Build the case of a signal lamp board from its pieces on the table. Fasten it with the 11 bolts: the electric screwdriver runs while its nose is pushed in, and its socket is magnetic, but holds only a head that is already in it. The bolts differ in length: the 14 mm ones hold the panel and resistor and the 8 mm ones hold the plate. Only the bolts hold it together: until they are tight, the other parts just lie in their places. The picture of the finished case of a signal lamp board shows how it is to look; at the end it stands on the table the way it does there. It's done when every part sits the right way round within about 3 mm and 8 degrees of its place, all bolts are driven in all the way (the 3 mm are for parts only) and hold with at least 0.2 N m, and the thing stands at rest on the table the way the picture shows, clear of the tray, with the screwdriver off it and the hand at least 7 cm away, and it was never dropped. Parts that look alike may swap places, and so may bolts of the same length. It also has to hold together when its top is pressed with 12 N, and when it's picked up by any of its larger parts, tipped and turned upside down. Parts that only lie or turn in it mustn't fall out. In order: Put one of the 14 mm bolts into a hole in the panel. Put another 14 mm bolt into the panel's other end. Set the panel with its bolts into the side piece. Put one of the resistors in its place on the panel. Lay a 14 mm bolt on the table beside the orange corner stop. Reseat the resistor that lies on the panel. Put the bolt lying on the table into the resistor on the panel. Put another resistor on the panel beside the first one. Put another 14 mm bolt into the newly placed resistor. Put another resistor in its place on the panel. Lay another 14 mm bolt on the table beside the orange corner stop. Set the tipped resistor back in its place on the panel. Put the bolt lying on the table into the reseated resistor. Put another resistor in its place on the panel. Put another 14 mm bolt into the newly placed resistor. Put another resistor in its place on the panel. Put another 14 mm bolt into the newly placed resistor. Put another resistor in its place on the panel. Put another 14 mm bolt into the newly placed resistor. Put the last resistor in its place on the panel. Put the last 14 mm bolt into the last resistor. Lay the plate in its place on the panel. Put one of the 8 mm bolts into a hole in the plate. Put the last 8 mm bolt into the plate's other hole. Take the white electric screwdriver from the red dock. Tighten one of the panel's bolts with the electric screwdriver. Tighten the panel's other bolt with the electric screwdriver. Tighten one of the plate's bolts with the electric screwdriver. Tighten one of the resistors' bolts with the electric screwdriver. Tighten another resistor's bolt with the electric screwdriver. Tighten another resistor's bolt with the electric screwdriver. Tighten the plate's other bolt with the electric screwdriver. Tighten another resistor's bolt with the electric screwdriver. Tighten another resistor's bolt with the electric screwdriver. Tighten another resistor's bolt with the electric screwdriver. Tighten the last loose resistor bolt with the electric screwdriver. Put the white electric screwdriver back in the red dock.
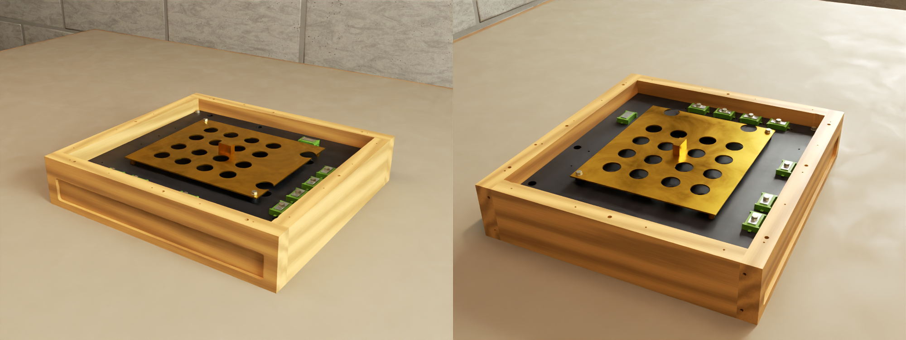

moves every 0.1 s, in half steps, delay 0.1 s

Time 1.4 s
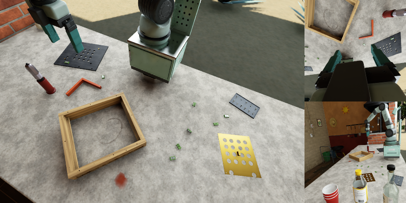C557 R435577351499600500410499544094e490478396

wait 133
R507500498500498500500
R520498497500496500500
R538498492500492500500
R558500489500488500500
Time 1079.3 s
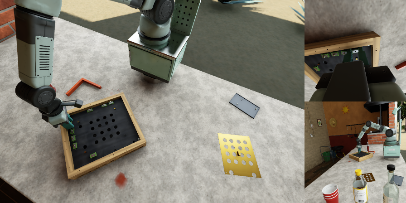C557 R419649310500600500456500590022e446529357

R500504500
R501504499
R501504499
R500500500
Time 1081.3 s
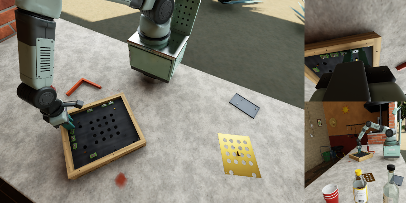C557 R419650310500600500456500590022e446530357

hold
hold
hold
hold
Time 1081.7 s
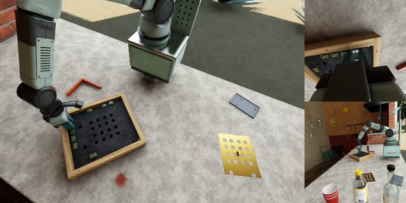C557 R419650310500600500456500590022e446530357

hold
hold
hold
hold
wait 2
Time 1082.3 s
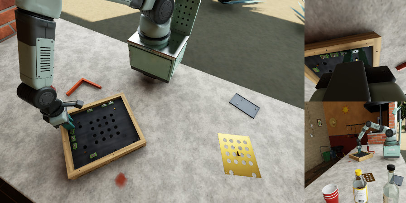C557 R419650310500600500456500590022e446530357

hold
hold
hold
hold
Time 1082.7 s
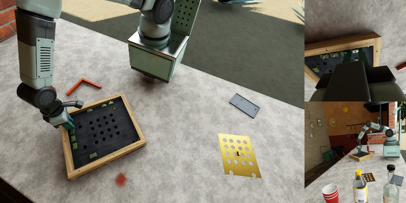C557 R419650310500600500456500590022e446530357

hold
hold
hold
hold
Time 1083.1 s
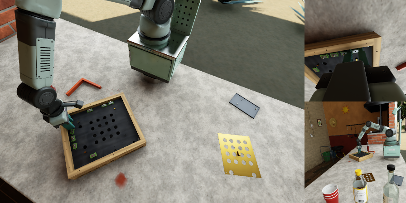C557 R419650310500600500456500590022e446530357

hold
hold
hold
hold
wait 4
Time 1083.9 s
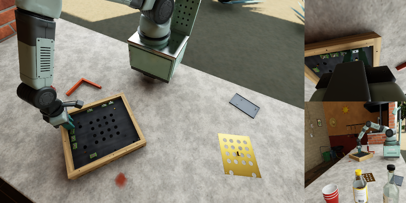C557 R419650310500600500456500590022e446530357

hold
hold
hold
hold
hold
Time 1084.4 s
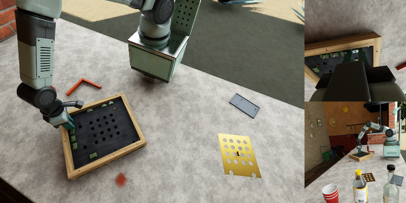C557 R419650310500600500456500590022e446530357

hold
hold
hold
hold
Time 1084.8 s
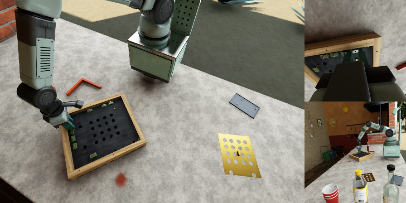C557 R419650310500600500456500590022e446530357

hold
hold
hold
hold
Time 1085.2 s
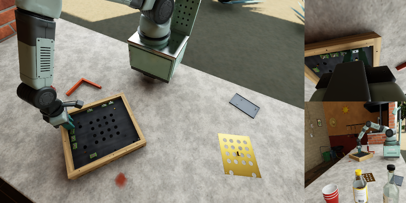C557 R419650310500600500456500590022e446530357

hold
hold
hold
hold
hold
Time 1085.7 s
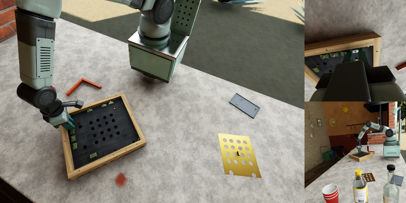C557 R419650310500600500456500590022e446530357

hold
hold
hold
hold
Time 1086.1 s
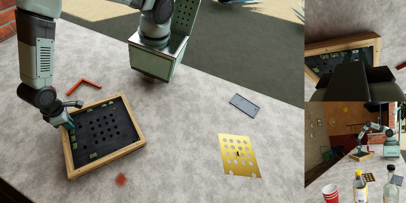C557 R419650310500600500456500590022e446530357

hold
hold
hold
hold
hold
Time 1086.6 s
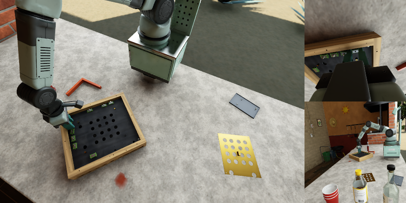C557 R419650310500600500456500590022e446530357

hold
hold
hold
hold
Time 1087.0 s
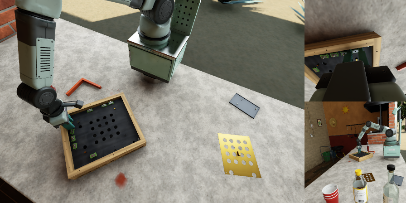C557 R419650310500600500456500590022e446530357

hold
hold
hold
R501500501
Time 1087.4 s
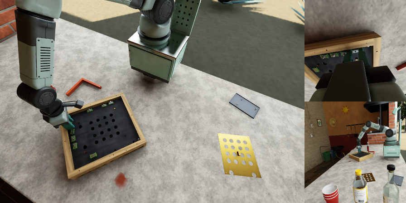C557 R419650310500600500456500590022e446530357

hold
R500498500
R500498500500500500514
R500500500500500500503
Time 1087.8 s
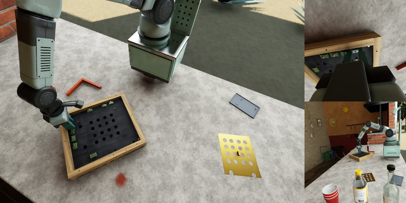C557 R419650310500600500456500590022e446530357

R500500500
R504492496499498499494
R504482501500500500500
R516466501
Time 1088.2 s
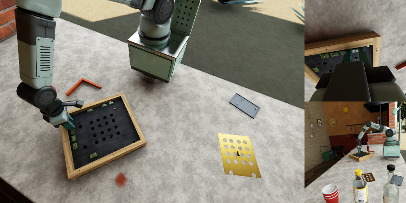C557 R419649310500600500456500590025e446529357

R532458498500498500497
R562464496501496501500
R588476493501496501495
R599484493501496501500
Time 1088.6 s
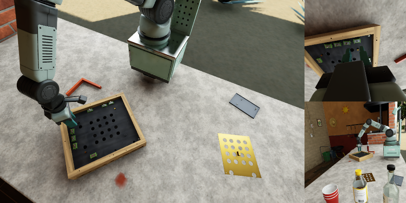C557 R427642310499600500455500589025e452521357

R603490494503496500500
R602492495503496500500
R605492495501496501500
R600492497501496501500
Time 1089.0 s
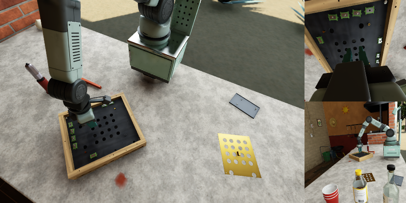C557 R450639309499600501452498588023e466513352

R602494498501496501496
R605494498501496501500e568482482
R603496500501496501500
R606498500500496503500
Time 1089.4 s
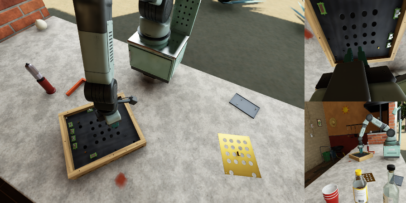C557 R472637308497600502449497586019e481508348

R602500501500496503500
R602498504501496501500
R606498505501496501497
R602498504500496503507e571496496
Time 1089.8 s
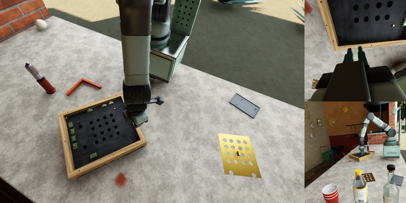C557 R496637308495600502447495584019e498506345

R603500505
R603500508499496501500
R605502509499496501500
R606500511500496503500
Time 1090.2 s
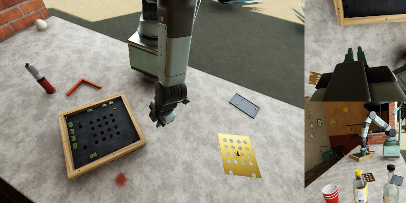C557 R518637310493600502444495583016e514505344

R605500512500496503503
R603500514499496501500
R601500514499496501494
R602502515499496501500
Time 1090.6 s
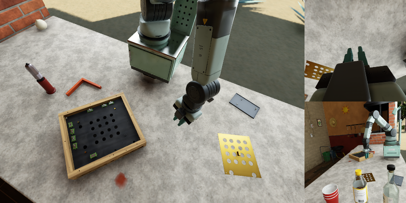C557 R541637312491600501442494581019e531506347

R604504517499496501500
R601506517499496501496
R602506518499496501500
R604506519496496501500e558520520
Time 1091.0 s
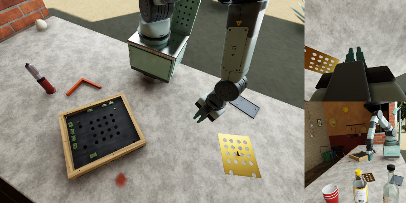C557 R564638316490599500440494580012e546509351

R599504521496496501500
R602504524499496501500
R604504525499496501500
R599506527497496500503
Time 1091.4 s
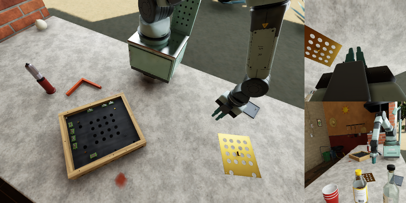C557 R587639320488599498437494578012e559514356

R601508528497496500500
R601510528496496501500
R601512531496496501496
R598512531497496500500
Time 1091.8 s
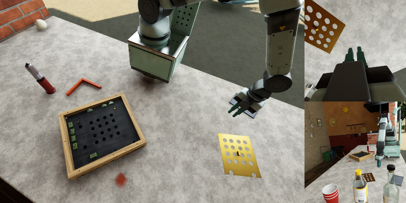C557 R609640326487599495435495576015e572522362

R598512531496496499500
R597514532496496499500
R595516534497494500500
R595518534497496500500
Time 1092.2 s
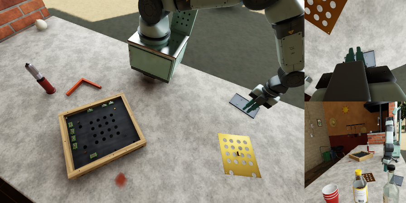C557 R631643333487599492433497574011e583533368

R594522535496496499500
R577528530496496499500
R565532524
R543528513499498499500
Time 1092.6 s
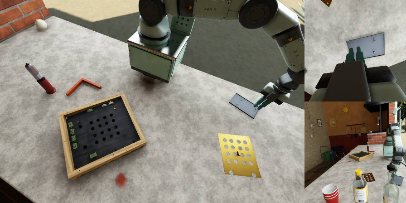C557 R650648341487599489431499572011e592550375

R524522509499498499500
R513514504
R506508503
R503502500
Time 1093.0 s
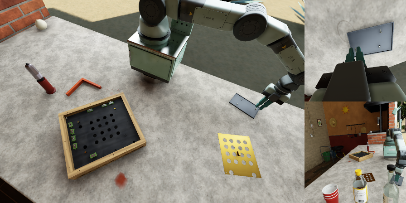C557 R657653343487599488430500572011e595562377

hold
R500500500
hold
hold
hold
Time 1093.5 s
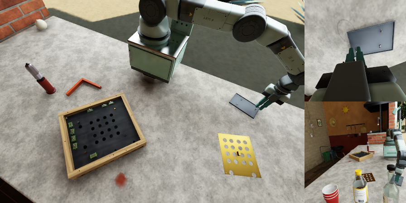C557 R657653343488599488430500572011e595562378

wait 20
R500506500
R500510500
R500512500
R500510500
R500510500
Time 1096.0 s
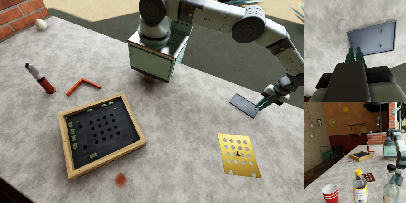C557 R657655343488599488430500572011e595564378

R500508500
R500508500
R500508500
R500508500
